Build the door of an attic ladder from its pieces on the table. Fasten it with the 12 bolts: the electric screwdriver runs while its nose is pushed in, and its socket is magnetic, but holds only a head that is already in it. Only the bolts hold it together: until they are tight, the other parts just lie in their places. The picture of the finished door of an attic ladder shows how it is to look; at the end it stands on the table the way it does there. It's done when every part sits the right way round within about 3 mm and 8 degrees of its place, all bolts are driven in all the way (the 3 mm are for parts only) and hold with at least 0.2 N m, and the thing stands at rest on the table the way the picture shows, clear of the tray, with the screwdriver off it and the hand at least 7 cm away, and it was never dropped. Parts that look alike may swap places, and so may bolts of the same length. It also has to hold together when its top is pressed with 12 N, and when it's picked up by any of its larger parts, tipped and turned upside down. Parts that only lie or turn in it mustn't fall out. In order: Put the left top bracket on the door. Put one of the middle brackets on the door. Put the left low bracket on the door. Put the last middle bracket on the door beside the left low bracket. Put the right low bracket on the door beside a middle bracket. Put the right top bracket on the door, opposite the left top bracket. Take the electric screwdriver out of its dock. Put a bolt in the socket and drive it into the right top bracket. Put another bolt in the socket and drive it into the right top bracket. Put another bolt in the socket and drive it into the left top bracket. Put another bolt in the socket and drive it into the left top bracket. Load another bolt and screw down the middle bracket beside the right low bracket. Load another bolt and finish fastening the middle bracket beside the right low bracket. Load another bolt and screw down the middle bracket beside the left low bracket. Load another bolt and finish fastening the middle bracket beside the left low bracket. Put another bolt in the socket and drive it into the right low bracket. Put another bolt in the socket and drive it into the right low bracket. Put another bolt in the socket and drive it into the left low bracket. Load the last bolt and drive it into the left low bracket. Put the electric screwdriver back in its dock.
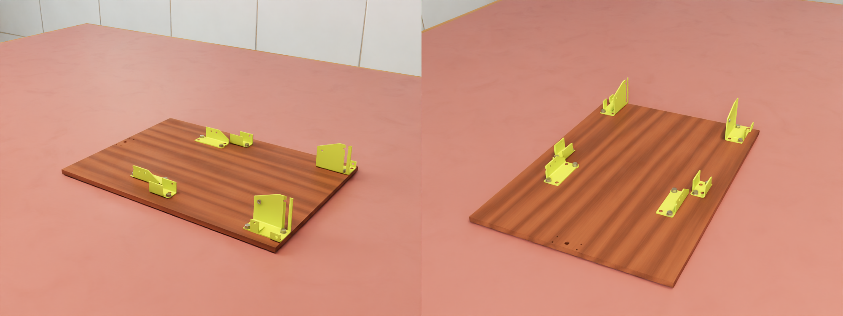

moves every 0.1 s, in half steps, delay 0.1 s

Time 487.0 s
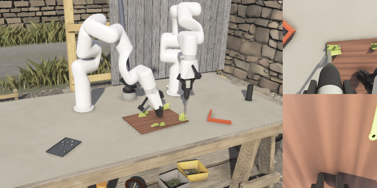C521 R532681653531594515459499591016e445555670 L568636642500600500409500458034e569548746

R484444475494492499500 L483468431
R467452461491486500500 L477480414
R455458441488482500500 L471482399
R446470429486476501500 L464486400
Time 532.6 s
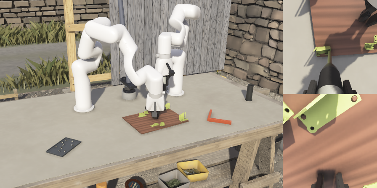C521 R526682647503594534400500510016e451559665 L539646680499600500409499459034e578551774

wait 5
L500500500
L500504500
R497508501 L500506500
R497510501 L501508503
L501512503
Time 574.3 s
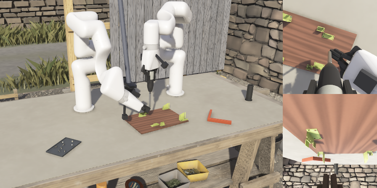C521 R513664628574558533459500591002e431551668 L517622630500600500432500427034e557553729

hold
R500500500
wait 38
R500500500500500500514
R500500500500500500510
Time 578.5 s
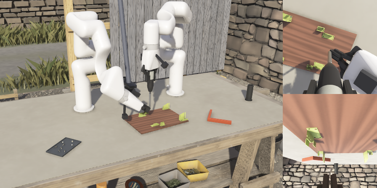C521 R513664628574558533459500591002e431551668 L517622630500600500432500427034e557553729

hold
hold
hold
R498500499
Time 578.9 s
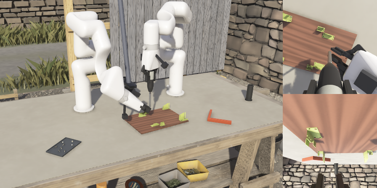C521 R513664628574558533459500591016e431551668 L517622630500600500432500427034e557553729

R493498496
R487496495
R483496493
R487498495 L502498501500498500500
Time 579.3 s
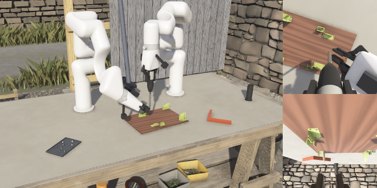C521 R511663627574558533459500591016e430551669 L517622630500600500432500427034e557553729

R491498495 L504498502
R496500500 L510498510500492500500
R500500504499500502500 L520500525500482500500
R508504518498500508500 L535502540500470500500
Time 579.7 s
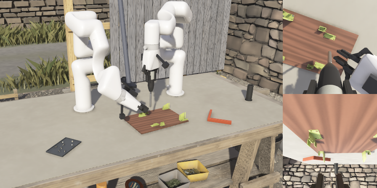C521 R510663626574558533459500591016e430550669 L519622632500600500437500422034e558552732

R516506536494498515500 L545506555500462500500
R522510555490500522500 L552508563500456500500
R528514573487500527500 L553506570500452500500
R531516588485500531500 L550508575502450501500
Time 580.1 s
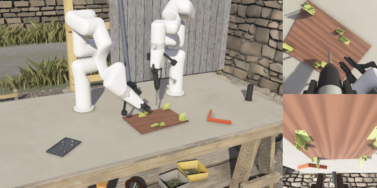C521 R514665637565570530459499591016e428549676 L529624645500600499464499407034e565548745

R534518596483500534500 L549506577500450500500e545496575
R530518594482500536500 L544506577501452498500
R527520597482500536500 L542508578502452501500
R522522588485500531500 L540508581502452501500
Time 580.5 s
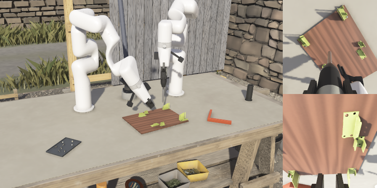C521 R520669656545587521458499591016e429549682 L539626661500600499499499400034e574548761

R519526577486500525500 L537508582501450498500
R513534555489502519500 L532510579501454498500
R508540539493500512500 L528518570500460500500
R502538513 L522522551502470501500
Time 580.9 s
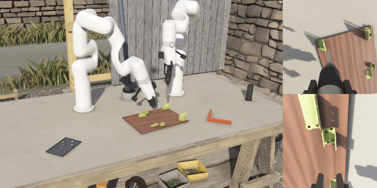C521 R524676669532594514459500591016e435550681 L546629677500600499531499405034e579553778

R502530505 L514526537502478501500
R501516498500502500500 L506522519501488498500
L502518508
R500500500500500500500 L500510500500500500500
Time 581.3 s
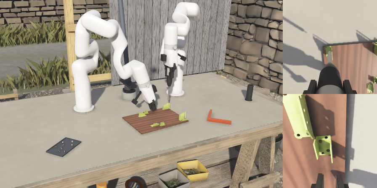C521 R524680669531594514459500591016e439551679 L548634682501600499541499409034e579555783

hold
hold
L500498500
hold
hold
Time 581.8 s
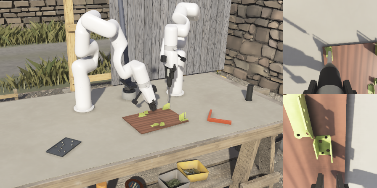C521 R524680669531594514459500591016e439551679 L548635682500600500541500409034e579554783

hold
hold
hold
hold
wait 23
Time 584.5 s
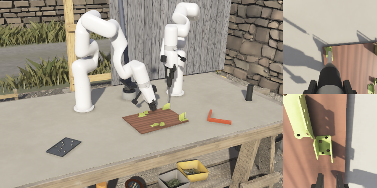C521 R524680669531594514459500591016e439551679 L548635682500600500541500409034e579554783

hold
hold
hold
hold
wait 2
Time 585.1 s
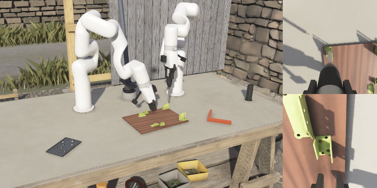C521 R524680669531594514459500591016e439551679 L548635682500600500541500409034e579554783

hold
hold
hold
hold
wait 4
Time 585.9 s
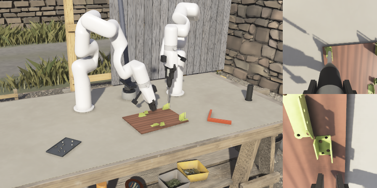C521 R524680669531594514459500591016e439551679 L548635682500600500541500409034e579554783

hold
hold
hold
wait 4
R501504498 L500502500
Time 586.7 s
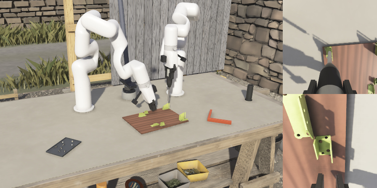C521 R524680669531594514459500591016e439551679 L548635682500600500541500409034e579554783

R501510498 L500510500
R499514497 L500522500
R500512500 L500532500
R500508500 L500536500
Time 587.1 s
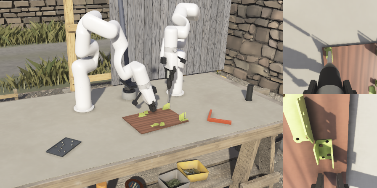C521 R524682669531594514459500591016e441552678 L548639682500600500541500409034e579554781

R500506500 L499530502
R498506499 L500520500
L501512498
R497506501 L501508498
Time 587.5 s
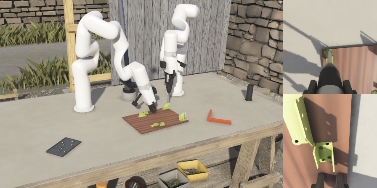C521 R524682669531594514459500591016e442552678 L548644682500600500541500409034e578553780

L499502497
L500502500
L500502500
hold
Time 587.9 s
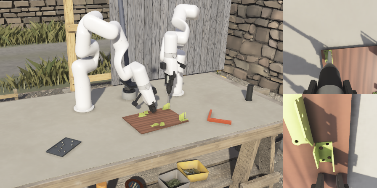C521 R524682669531594514459500591016e442552677 L548645682500600500541500409034e578553780

L500500500e506500497
L500502500
hold
L500502500
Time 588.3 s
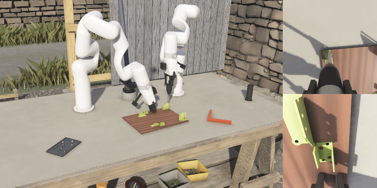C521 R524682669531594514459500591016e442552677 L548646682500600499541499409034e579553779

hold
L501500498
hold
hold
